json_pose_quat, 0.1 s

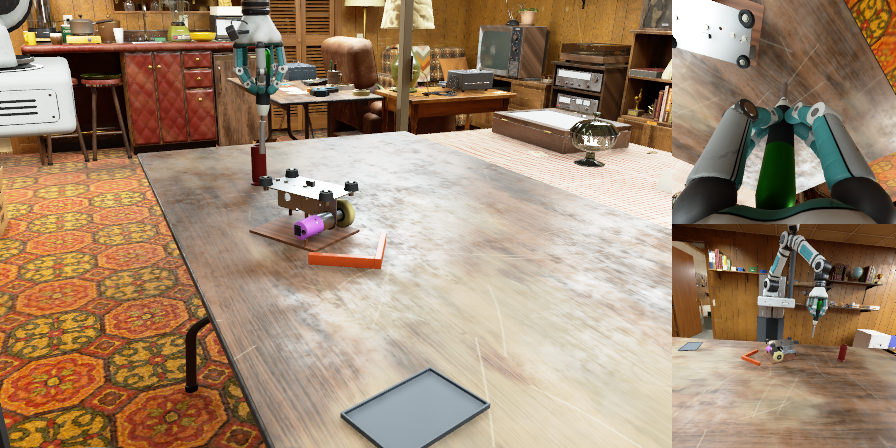R 542 298 275, 2 -1 -100, 18 98 0, 24, tips 0 -16 144, 14 -4 145, 11 15 145, -13 23 148, -22 -9 148. Base. Camera 171 -961 437, 38 86 -35, 92 -40 0
{"arm": {"position": [0.542, 0.298, 0.275], "rotation": [0.009, 0.091, 0.996, -0.003], "gripper": 0.024, "thumb": [0.000, -0.016, 0.144], "index": [0.014, -0.004, 0.145], "middle": [0.011, 0.015, 0.145], "ring": [-0.013, 0.023, 0.148], "little": [-0.022, -0.009, 0.148]}, "base": [0.000, 0.000, 0.000]}

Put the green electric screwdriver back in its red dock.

{"arm": {"position": [0.554, 0.347, 0.274], "rotation": [0.020, 0.092, 0.996, 0.002], "gripper": 0.009, "thumb": [-0.002, -0.009, 0.140], "index": [0.012, -0.002, 0.143], "middle": [-0.004, 0.007, 0.136], "ring": [-0.003, -0.009, 0.129], "little": [0.004, 0.012, 0.127]}}
